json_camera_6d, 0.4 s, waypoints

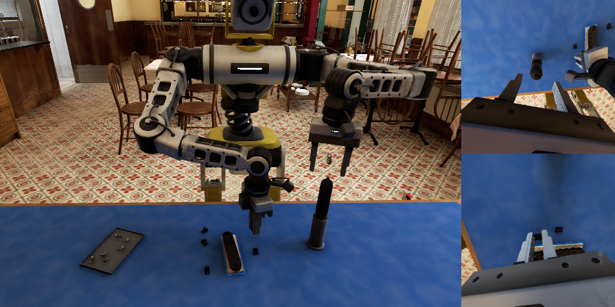R 67 207 811, -1 90 44, 30 42 -85, 16. L 240 36 714, -2 90 44, -95 -15 26, 62. Base. Camera 588, 2 -90 -44
{"right": {"position": [0.067, 0.207, 0.811], "rotation": [0.953, -0.122, 0.276, 0.302, 0.423, -0.855], "gripper": 0.016}, "left": {"position": [0.240, 0.036, 0.714], "rotation": [-0.303, 0.411, -0.860, -0.953, -0.150, 0.264], "gripper": 0.062}, "base": [0.000, 0.000, 0.000]}

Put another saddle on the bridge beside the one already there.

{"right": {"position": [0.040, 0.207, 0.784], "rotation": [0.983, 0.090, -0.159, -0.182, 0.428, -0.885], "gripper": 0.013}, "left": {"position": [0.240, 0.036, 0.714], "rotation": [-0.303, 0.412, -0.859, -0.953, -0.150, 0.264], "gripper": 0.062}, "base": [0.000, 0.000, 0.000]}
